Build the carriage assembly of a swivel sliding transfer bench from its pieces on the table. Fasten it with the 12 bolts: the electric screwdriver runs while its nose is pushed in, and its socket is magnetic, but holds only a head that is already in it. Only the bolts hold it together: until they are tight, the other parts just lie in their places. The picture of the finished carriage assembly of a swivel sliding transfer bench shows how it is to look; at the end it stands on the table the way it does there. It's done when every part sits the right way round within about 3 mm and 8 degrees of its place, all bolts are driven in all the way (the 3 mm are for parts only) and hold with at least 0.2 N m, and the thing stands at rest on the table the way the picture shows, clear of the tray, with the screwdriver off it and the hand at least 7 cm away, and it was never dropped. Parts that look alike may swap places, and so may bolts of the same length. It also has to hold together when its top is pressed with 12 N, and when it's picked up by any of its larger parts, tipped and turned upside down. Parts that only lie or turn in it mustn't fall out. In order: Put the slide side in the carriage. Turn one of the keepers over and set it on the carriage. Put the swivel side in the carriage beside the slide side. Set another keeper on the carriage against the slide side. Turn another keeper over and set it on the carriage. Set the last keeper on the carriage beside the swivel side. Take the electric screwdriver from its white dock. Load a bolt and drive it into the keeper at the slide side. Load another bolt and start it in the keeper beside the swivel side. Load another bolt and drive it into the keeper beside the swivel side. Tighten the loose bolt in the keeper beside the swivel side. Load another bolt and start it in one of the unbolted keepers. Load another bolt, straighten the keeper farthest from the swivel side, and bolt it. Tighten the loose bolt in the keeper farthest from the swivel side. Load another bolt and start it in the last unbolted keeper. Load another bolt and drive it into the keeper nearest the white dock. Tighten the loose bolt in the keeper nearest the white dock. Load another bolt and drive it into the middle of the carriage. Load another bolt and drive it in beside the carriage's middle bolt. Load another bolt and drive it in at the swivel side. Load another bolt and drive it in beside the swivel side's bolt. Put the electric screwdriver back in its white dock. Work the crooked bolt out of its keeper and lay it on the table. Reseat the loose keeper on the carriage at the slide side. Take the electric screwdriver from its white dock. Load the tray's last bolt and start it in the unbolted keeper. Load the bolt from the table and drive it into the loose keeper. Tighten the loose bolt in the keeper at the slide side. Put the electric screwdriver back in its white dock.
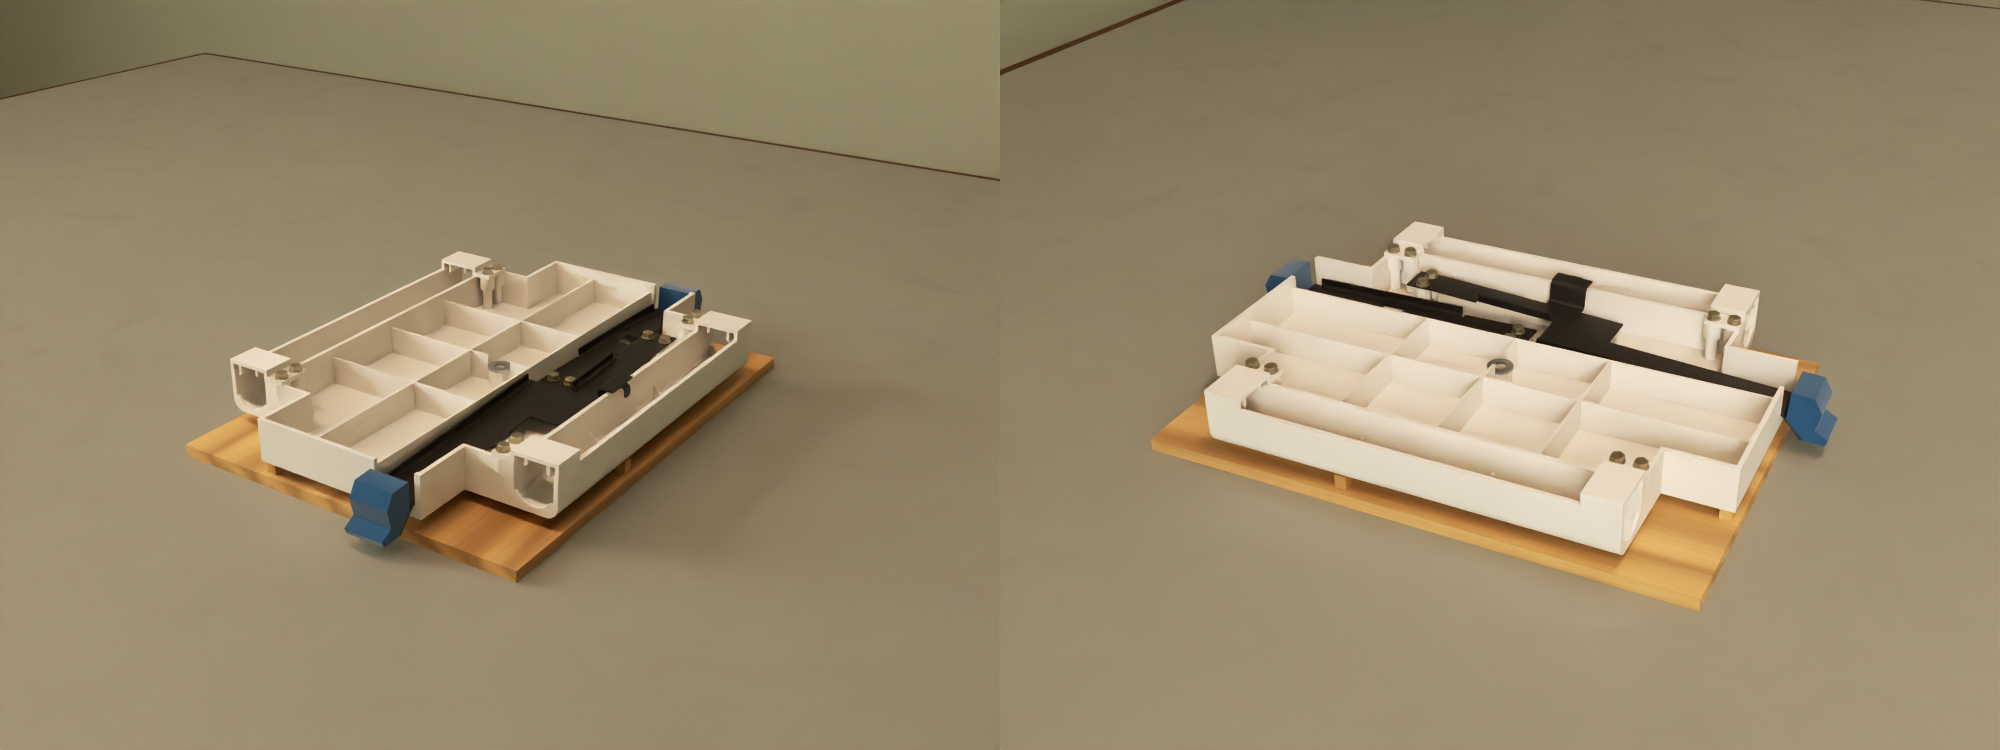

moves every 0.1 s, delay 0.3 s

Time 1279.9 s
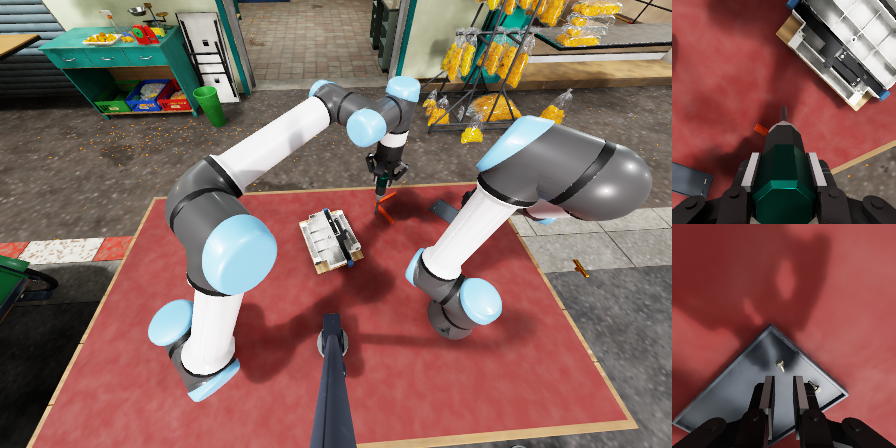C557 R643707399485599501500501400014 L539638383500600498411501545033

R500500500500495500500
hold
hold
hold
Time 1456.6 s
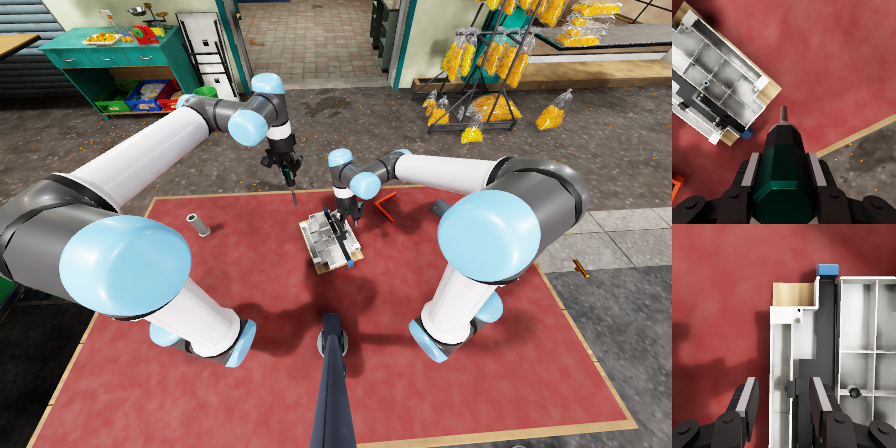C557 R515688368512598484408506462044 L458642397500600498410501545033

R506520488507499502500
R504523495
R502518499501500500504 L500499500
R501509500
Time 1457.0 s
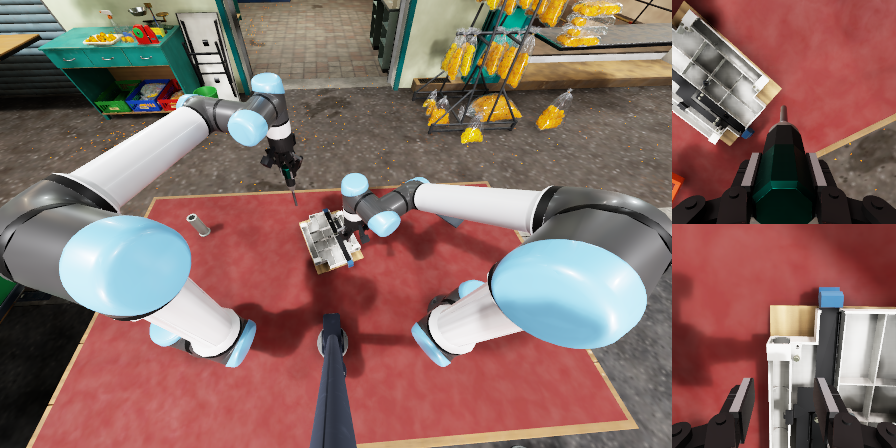C557 R519694358507600503408507462045 L458642397500600498410501545033

R501503500500500500497
R500500500
hold
hold
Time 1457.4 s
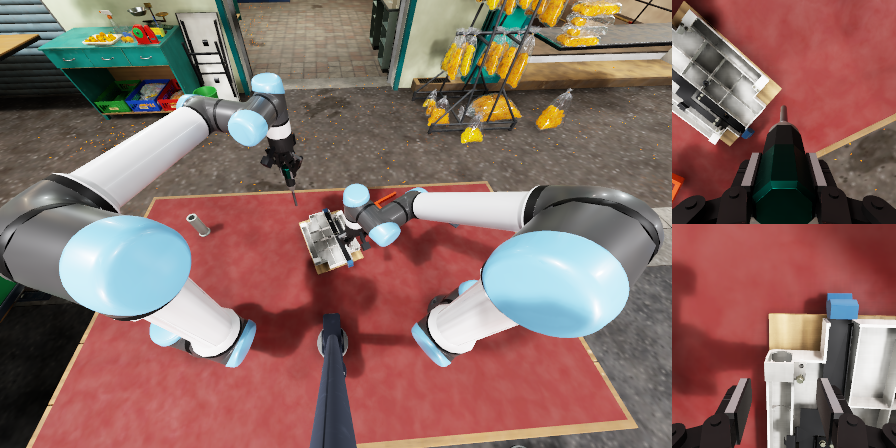C557 R520698358507600503408508463049 L458642397500600498410501545033

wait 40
R500501500500500500503
R500503500
R500505499500501501494
R500506499
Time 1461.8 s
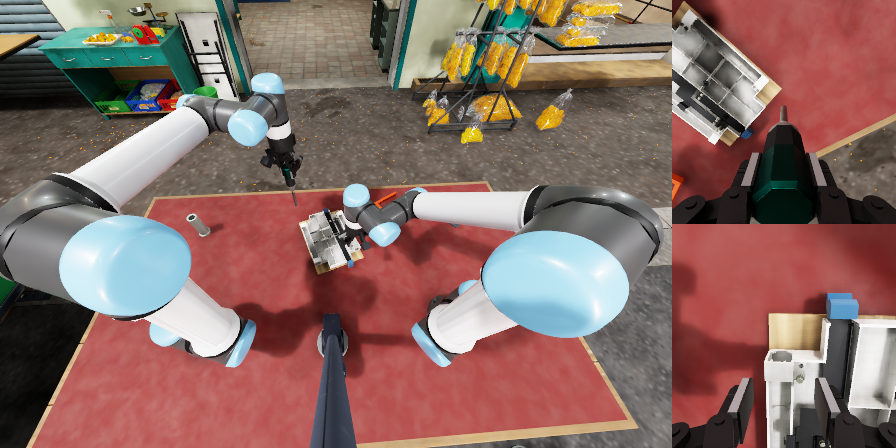C557 R520698358507600503408508462049 L458642397500600498410501545033

R500506500
R501505500
R501505500
R500505501
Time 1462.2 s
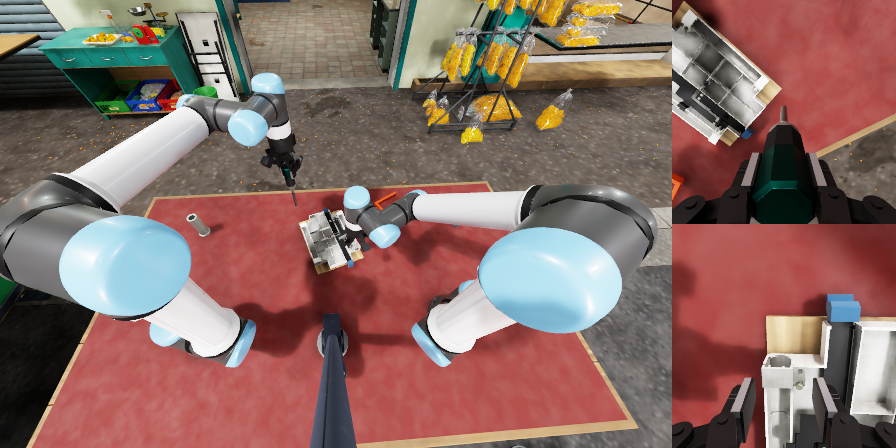C557 R520701358506600503407507463043 L458642397500600498410501545033

R500504501
R500504500
R500503500
hold
